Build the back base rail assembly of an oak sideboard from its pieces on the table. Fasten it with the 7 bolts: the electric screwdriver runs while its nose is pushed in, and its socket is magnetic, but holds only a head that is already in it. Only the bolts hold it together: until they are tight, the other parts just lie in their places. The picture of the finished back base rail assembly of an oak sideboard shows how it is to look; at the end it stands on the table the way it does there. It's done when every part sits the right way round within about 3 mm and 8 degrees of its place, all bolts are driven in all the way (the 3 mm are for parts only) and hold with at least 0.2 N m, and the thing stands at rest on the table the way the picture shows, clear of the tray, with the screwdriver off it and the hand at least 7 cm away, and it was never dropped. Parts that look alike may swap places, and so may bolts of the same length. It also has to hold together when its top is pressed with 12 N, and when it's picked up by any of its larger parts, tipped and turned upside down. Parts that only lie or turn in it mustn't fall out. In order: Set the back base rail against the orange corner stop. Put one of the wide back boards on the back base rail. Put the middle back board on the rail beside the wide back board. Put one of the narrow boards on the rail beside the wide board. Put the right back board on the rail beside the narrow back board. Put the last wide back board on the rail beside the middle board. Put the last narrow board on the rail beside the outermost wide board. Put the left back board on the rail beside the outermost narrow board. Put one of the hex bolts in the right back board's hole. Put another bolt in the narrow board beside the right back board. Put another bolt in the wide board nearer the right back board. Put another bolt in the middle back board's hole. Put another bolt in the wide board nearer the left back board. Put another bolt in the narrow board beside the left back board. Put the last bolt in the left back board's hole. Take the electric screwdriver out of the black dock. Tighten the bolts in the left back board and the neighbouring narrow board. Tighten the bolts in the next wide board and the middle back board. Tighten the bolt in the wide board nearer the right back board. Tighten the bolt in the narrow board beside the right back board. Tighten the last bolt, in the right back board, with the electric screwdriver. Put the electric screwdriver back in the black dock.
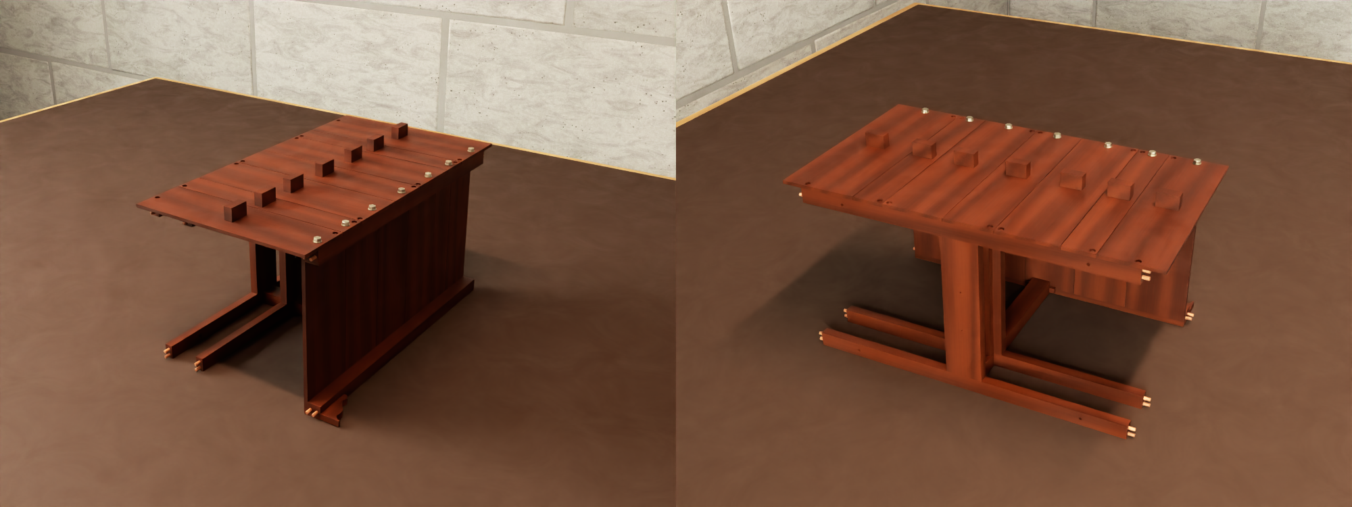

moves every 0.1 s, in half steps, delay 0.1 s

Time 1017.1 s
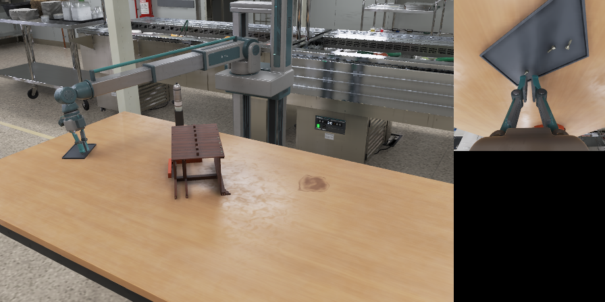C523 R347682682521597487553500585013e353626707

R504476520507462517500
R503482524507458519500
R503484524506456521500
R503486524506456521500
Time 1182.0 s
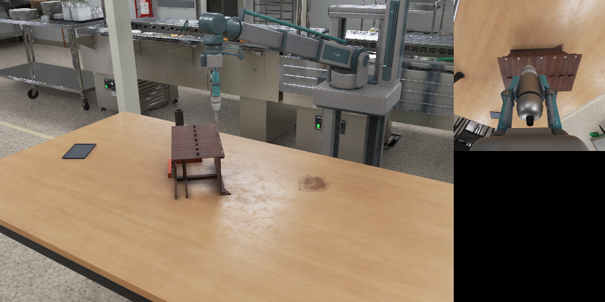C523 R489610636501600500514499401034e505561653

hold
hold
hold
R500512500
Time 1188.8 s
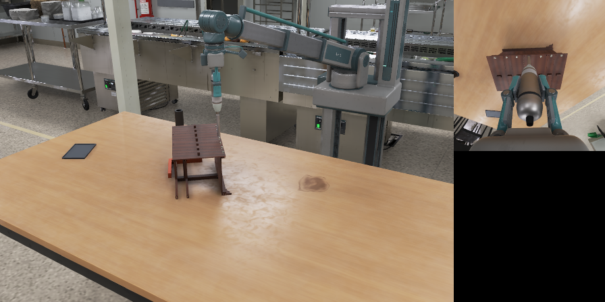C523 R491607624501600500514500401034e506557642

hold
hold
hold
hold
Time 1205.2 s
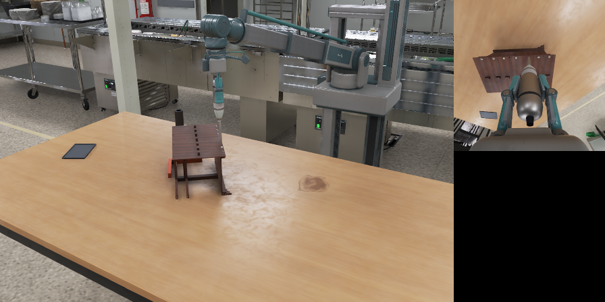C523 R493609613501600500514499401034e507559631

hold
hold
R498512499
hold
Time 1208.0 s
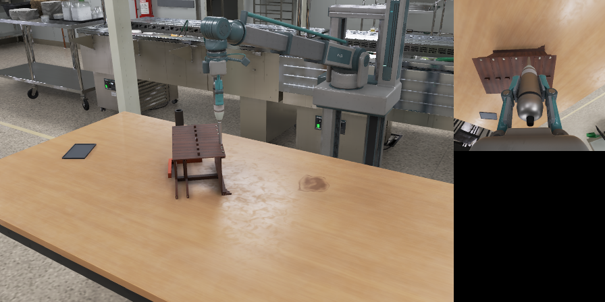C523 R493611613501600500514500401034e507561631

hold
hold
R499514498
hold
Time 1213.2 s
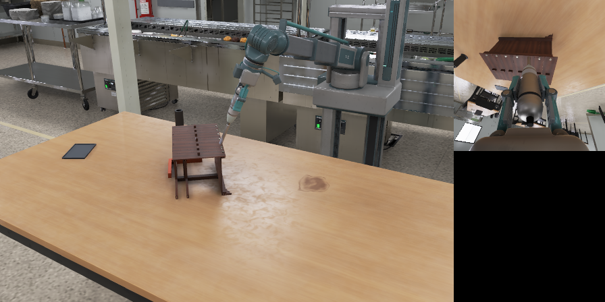C523 R508613606464592515510520403034e540567619

R473476506489500480500
R463474499488498471500
R454476492486498464500
R450480485484498462500
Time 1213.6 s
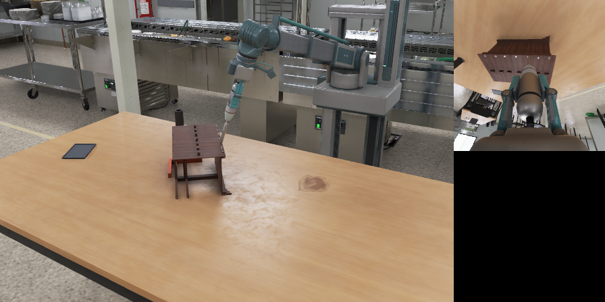C523 R504610607473596510512514402034e534563621

R449482482483500459500
R451480481483500459500
R458482485487502467500
R472486489490500478500
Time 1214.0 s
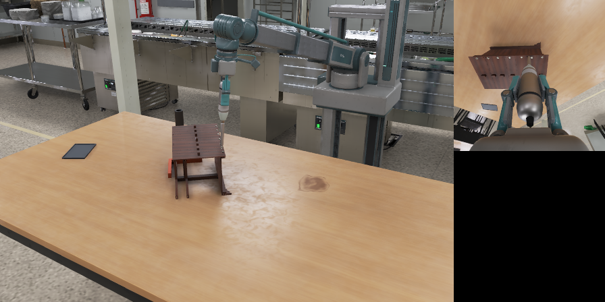C523 R497608604494600502514503401034e517558622

R487492496495500488500
hold
hold
hold
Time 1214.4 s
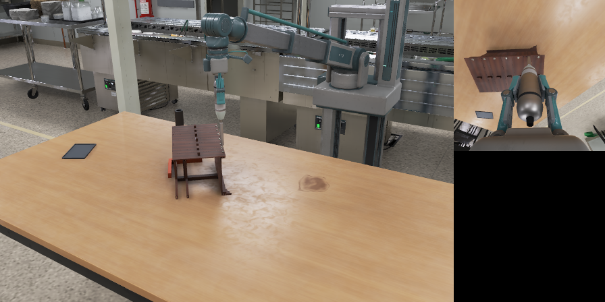C523 R494607603502600499514499401034e508557623

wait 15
R500500500
R499504502501500502500
R499508502
R499508502
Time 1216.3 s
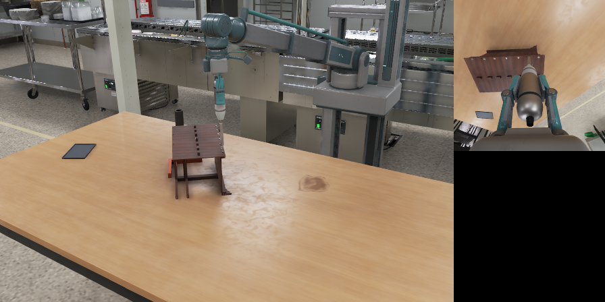C523 R494607603501600499514499401034e508557623

R501508502
R500506500
R502506501
R500508500
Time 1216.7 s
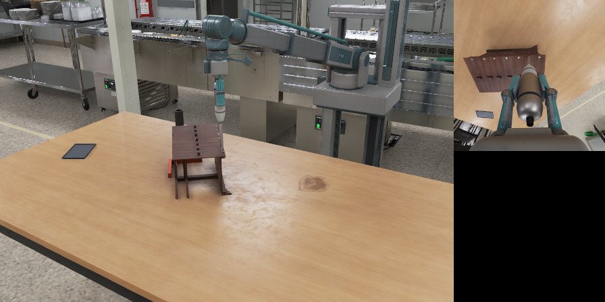C523 R494609603500600500514499401034e509558623

R500510500
R500510500
R500510500
R500510500
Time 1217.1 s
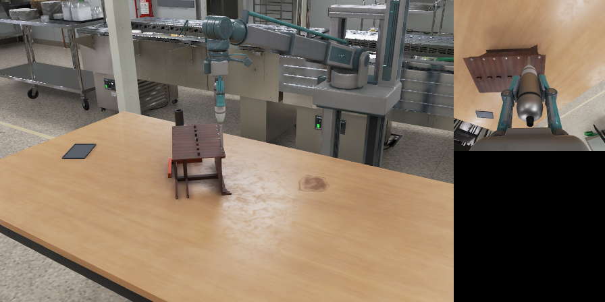C523 R494609603500600499514499401034e509559623

R500510500
R500512500
hold
R500510500
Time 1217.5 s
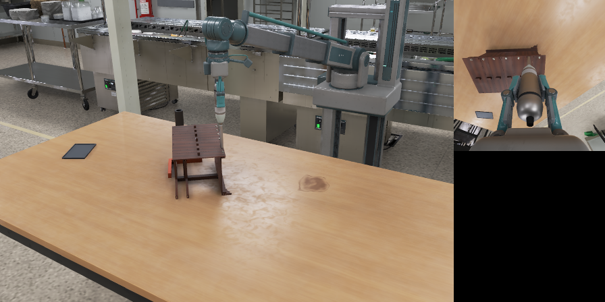C523 R494610603500600499514499401034e509559623

hold
R500510500
R500510500
R500512500
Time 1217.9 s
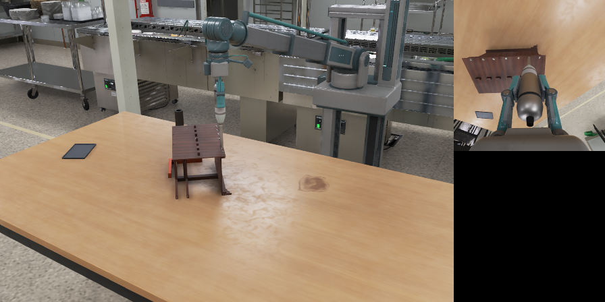C523 R494610603500600499514499401034e509560623

hold
hold
hold
hold
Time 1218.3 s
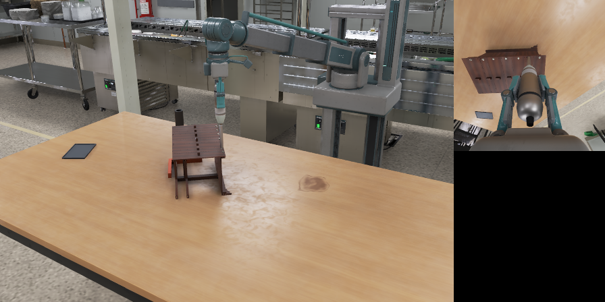C523 R494610603500600499514499401034e509560623

hold
hold
hold
hold
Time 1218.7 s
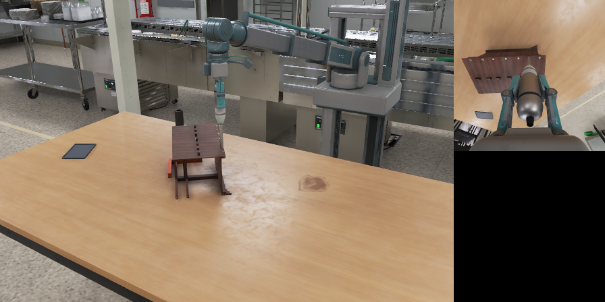C523 R494610603500600499514499401034e509560623

hold
R500510500
R500512500
hold
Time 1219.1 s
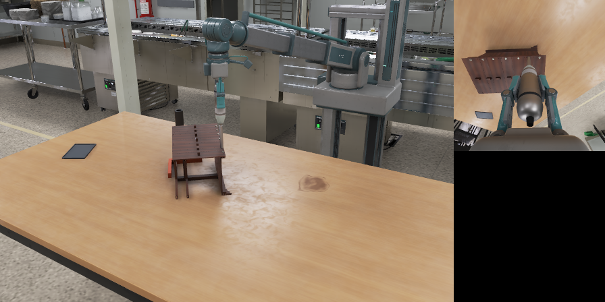C523 R494610603500600499514499401034e509560623

hold
hold
R500512500
hold
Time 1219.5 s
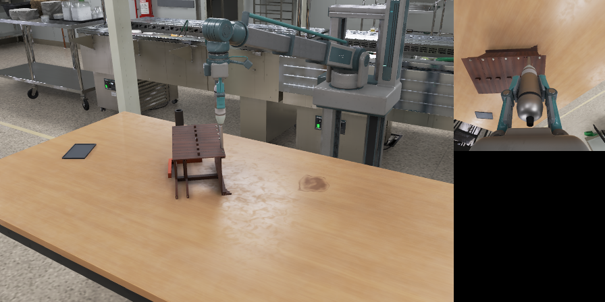C523 R494611603500600499514499401034e509561623

hold
R500512500
hold
hold
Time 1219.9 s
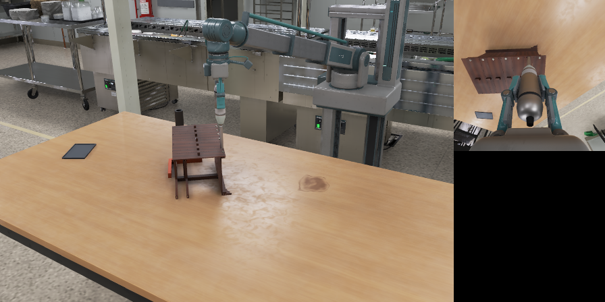C523 R494611604500600499514499401034e509561623

R500512500
hold
R500514500
hold
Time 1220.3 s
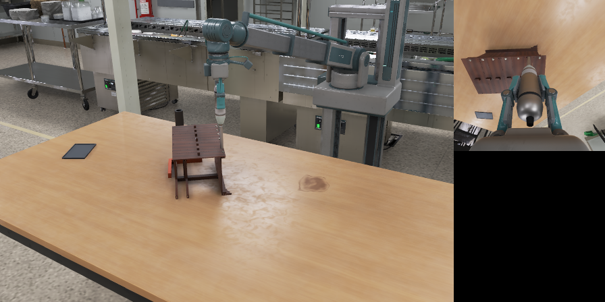C523 R494611604500600499514499401034e509561623

R500512500
hold
hold
R498512499
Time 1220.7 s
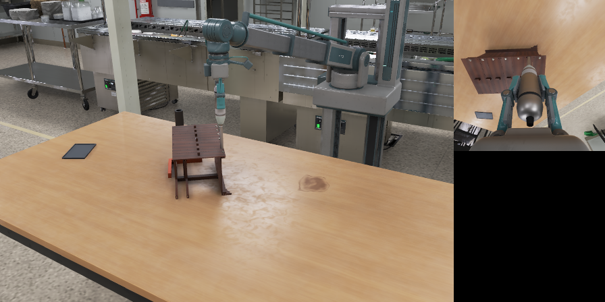C523 R494611604500600499514499401034e509561623

hold
hold
R500514500
R500512500
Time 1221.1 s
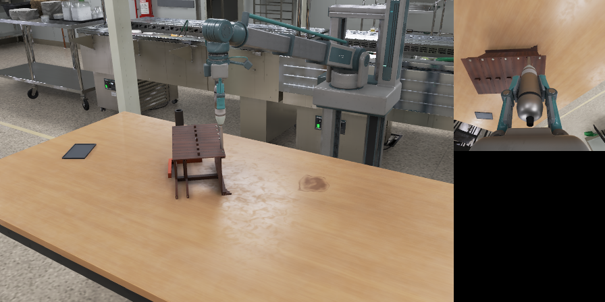C523 R494611604500600499514499401034e509561623

hold
hold
R500514500
hold
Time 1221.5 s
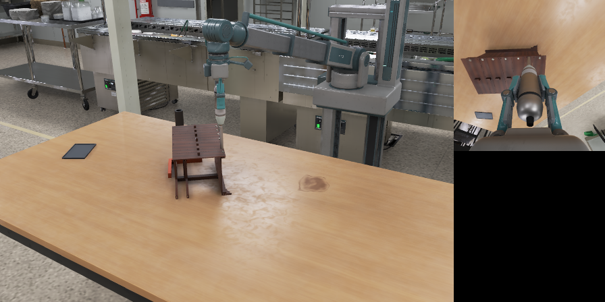C523 R494611604500600499514499401034e509561623

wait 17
R501512498
R506506494505500504500
R516502490507502511500
R532502485512502522500
R546504480515500532500
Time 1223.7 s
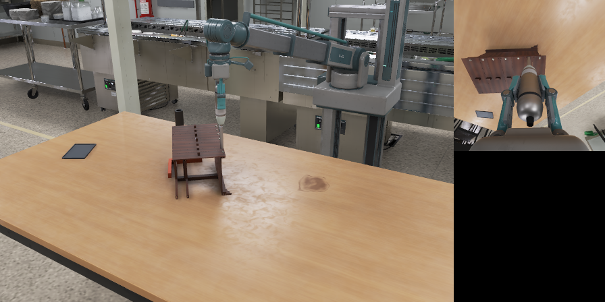C523 R495611603499600500514500401034e510561622

R555510477519500541500
R559514476518500543500
R557518478519500541500
R552518480516500538500
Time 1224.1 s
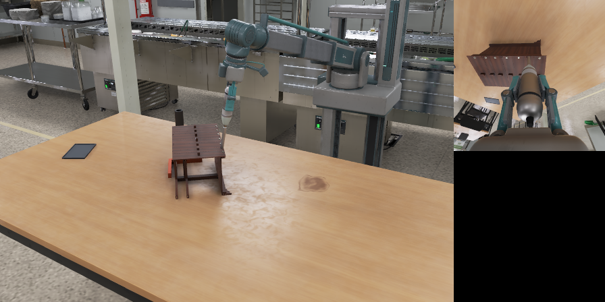C523 R503611600480598509513512402034e527562615

R538510486513500527500
R519500493506500514500
R498486501499502498500
R479476506495500484500
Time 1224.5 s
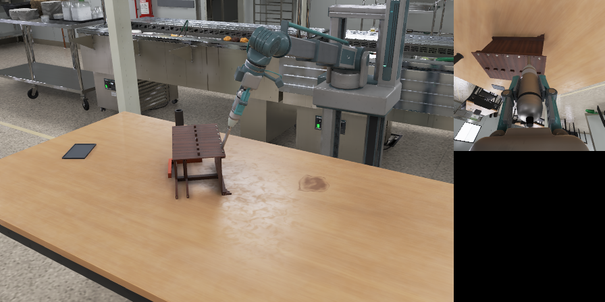C523 R509613597463592515510520403034e541567610

R468472501491500474500
R459474492487498469500
R455480484484500462500
R451480481483500461500
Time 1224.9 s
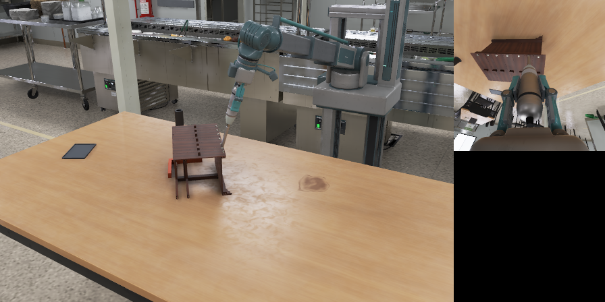C523 R505610597474596512512515402034e533562612

R449480482483502459500
R451482483484502462500
R464488487
R479492494495500484500
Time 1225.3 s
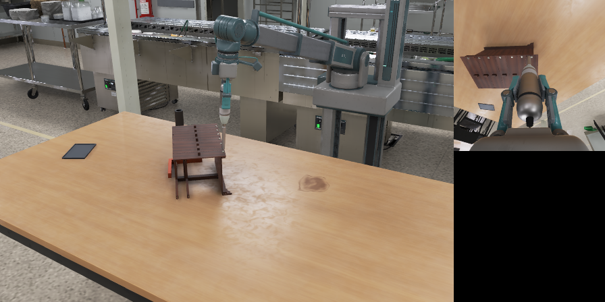C523 R498608594495600503513504401034e515557612

hold
hold
hold
hold
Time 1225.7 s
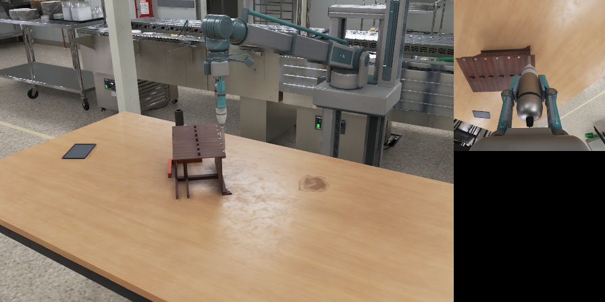C523 R495607593502600501514500401034e509557613

hold
hold
hold
hold
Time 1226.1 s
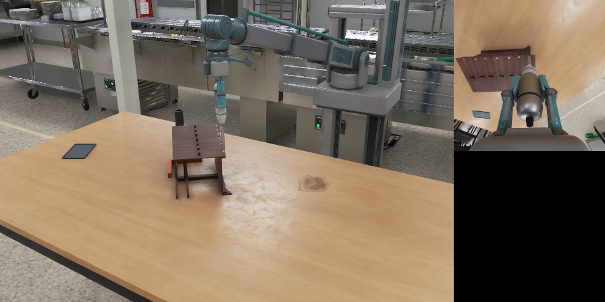C523 R495607593502600501514500401034e509557613

hold
hold
hold
hold
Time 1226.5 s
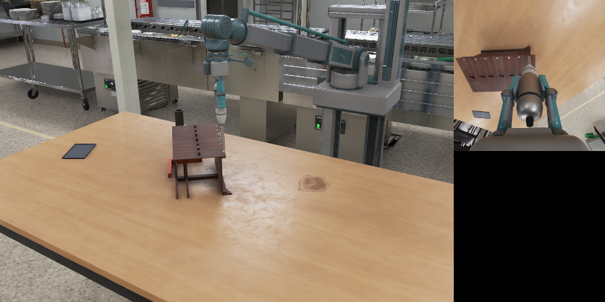C523 R495607593502600501514500401034e509557613

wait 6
R502500501499500502500
R502504501
R504508501497500503500
R502510501
hold
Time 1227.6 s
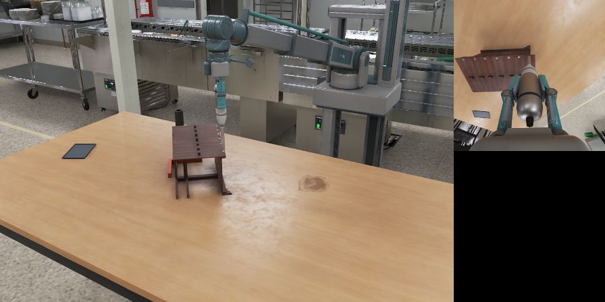C523 R495608593501600500514500401034e509557613

R500506500
R500506500
R500508500
R500510500
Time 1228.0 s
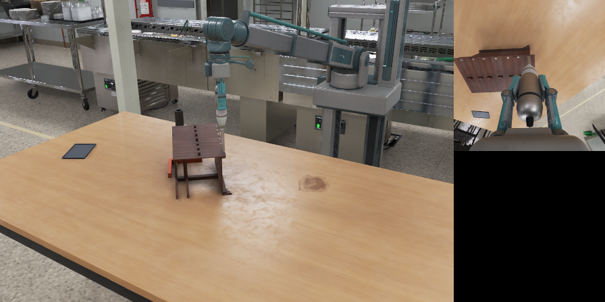C523 R496609594500600499514499401034e510558613

R500510500
R500510500
R500510500
hold
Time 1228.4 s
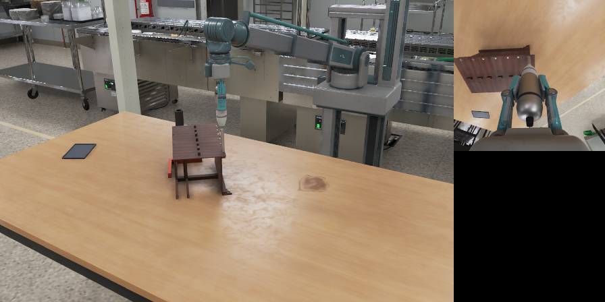C523 R496609594500600499514499401034e510559614

R502512499
hold
hold
R501512496
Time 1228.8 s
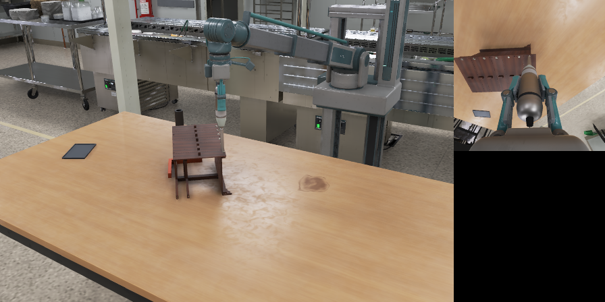C523 R495609594499600500514500401034e510559613

hold
hold
R501510498
hold
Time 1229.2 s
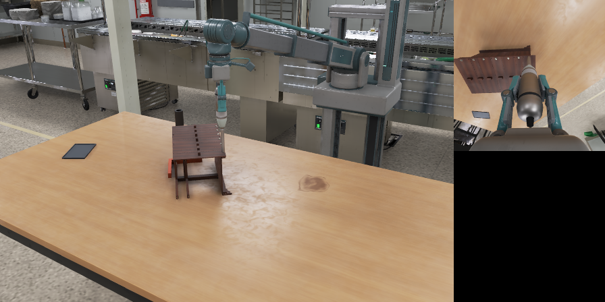C523 R496610594500600500514500401034e510560613

hold
hold
hold
hold
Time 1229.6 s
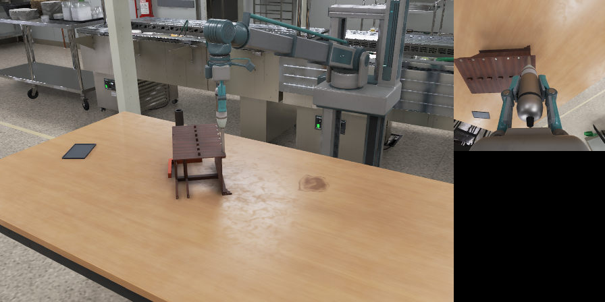C523 R496610594500600500514500401034e510560613

hold
hold
hold
R499510498
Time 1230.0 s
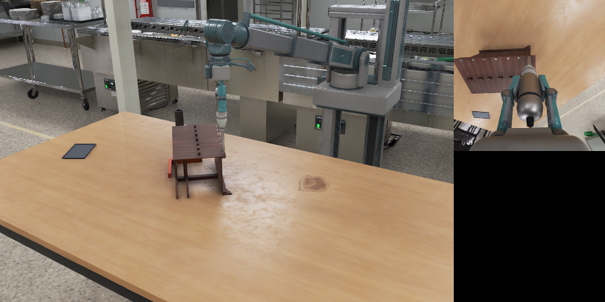C523 R496610594500600500514500401034e510560613

hold
R499512498
hold
R501512498
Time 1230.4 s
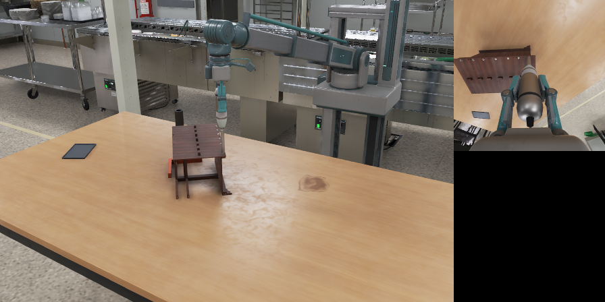C523 R496610594500600500514500401034e510560613

hold
R501512498
hold
R499512498
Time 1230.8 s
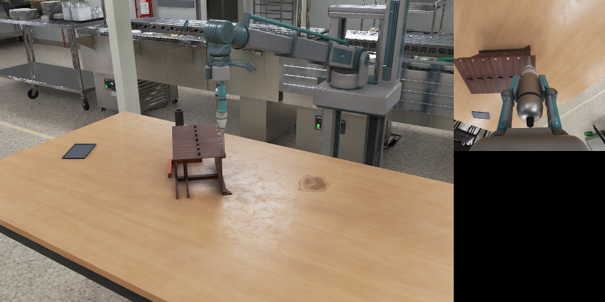C523 R496611594500600500514500401034e510560613

hold
R499514498
hold
hold
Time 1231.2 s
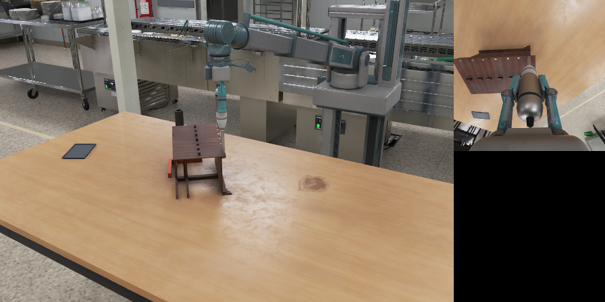C523 R496611594500600500514500401034e510561613

hold
hold
hold
hold
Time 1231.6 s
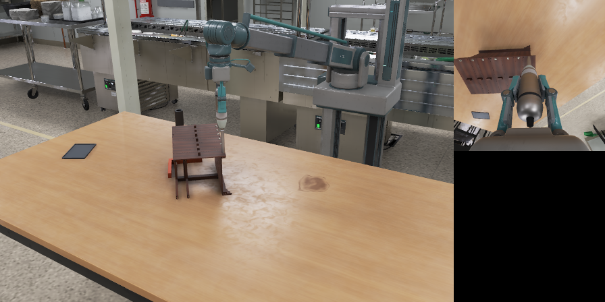C523 R496611594500600500514500401034e510561613

hold
R499514498
hold
hold
